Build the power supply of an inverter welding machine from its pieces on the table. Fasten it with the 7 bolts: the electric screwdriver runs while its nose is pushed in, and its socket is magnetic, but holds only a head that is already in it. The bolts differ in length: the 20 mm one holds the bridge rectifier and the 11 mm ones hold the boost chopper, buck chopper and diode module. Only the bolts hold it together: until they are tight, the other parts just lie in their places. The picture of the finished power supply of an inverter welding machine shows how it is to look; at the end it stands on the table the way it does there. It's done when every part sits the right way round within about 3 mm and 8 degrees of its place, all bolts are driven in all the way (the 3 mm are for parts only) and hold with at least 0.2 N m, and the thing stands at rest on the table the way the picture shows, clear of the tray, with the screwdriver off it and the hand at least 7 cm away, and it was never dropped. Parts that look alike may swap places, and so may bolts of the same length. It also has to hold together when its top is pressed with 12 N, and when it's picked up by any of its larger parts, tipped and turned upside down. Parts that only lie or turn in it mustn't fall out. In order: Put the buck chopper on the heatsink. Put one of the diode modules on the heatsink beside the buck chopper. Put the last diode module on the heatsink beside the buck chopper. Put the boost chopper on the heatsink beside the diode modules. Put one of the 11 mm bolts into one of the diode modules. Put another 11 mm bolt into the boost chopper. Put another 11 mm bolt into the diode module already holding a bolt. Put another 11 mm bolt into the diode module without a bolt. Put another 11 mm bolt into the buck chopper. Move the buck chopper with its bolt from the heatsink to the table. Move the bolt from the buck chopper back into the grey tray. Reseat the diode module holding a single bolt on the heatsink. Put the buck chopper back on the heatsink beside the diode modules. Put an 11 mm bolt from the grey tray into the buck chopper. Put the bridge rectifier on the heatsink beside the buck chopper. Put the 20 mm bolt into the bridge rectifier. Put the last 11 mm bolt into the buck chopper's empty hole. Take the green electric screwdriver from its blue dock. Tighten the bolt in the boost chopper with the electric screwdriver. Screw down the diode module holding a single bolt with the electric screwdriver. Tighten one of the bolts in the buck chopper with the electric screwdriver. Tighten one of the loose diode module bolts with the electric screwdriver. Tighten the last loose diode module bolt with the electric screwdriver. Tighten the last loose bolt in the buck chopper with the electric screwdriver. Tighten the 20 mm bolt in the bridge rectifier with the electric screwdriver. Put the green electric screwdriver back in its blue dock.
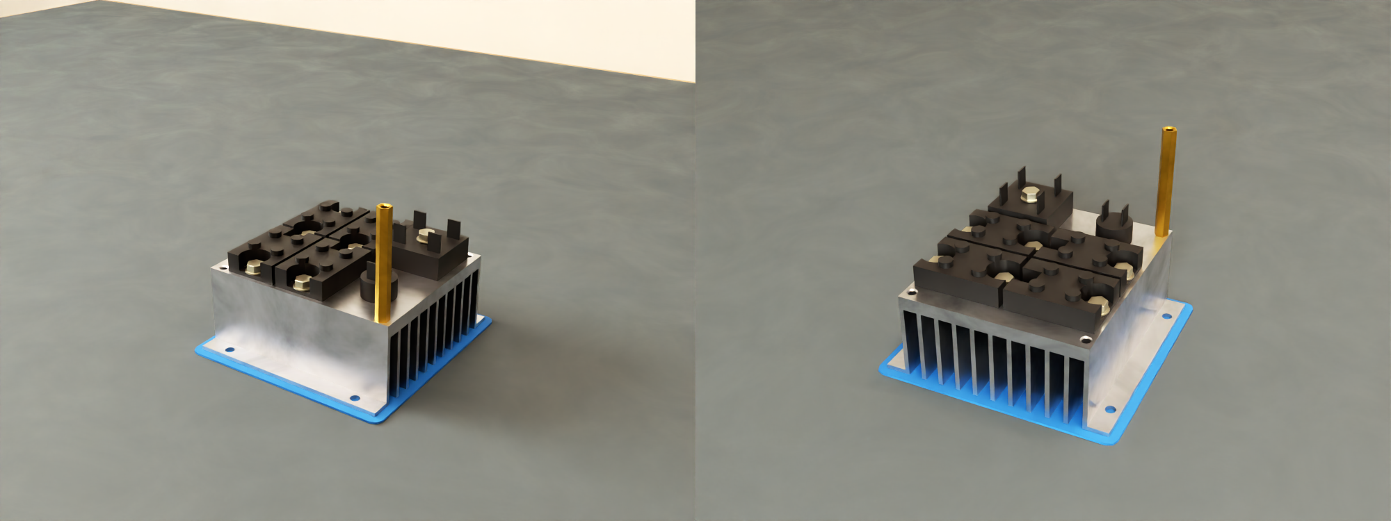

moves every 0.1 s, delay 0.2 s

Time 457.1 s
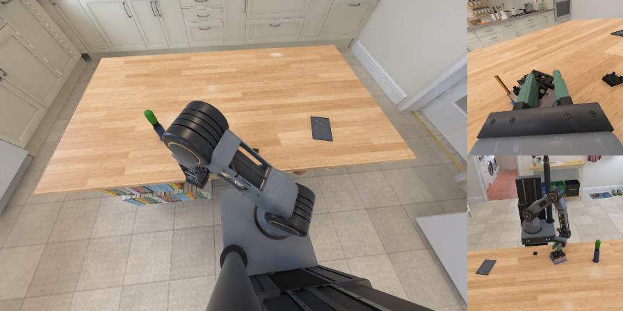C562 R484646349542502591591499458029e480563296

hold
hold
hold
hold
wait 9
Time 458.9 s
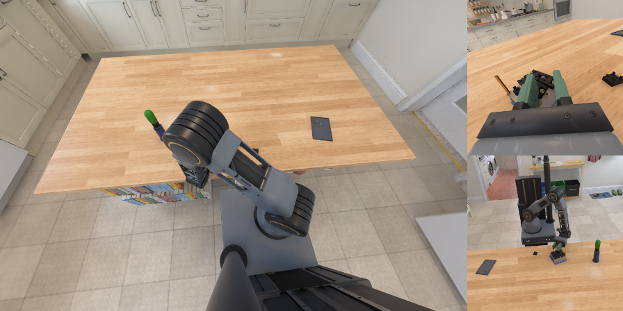C562 R484646349542502591591499458029e480563296

R499502501
hold
hold
hold
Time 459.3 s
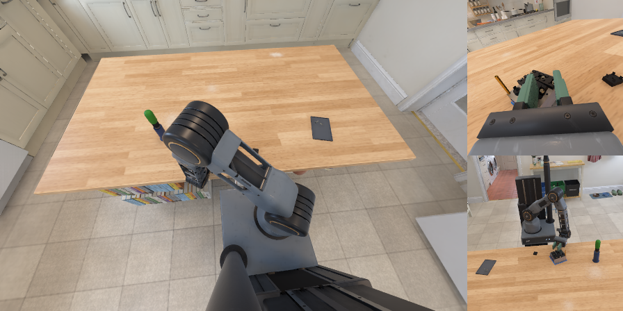C562 R484646349542502591591499458029e480563296

hold
hold
hold
hold
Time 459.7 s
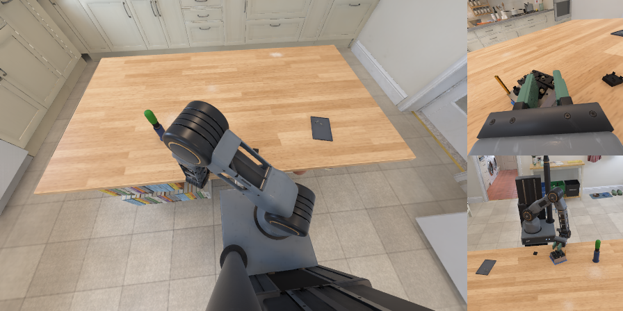C562 R484646349542502591591499458029e480563296

hold
hold
hold
hold
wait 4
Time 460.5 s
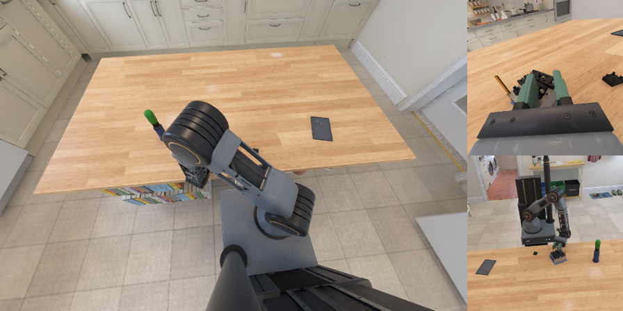C562 R484646349542502591591499458029e480563296

hold
hold
hold
hold
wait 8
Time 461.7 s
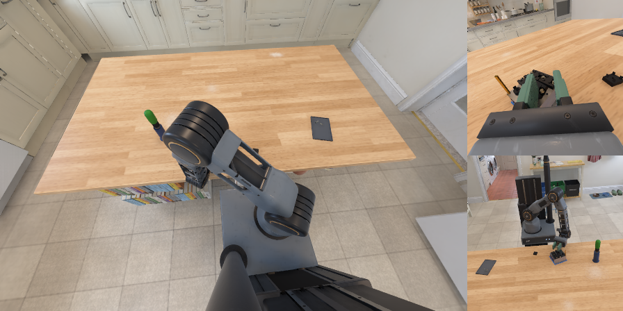C562 R484646349542503591591499458029e480563296

hold
hold
hold
hold
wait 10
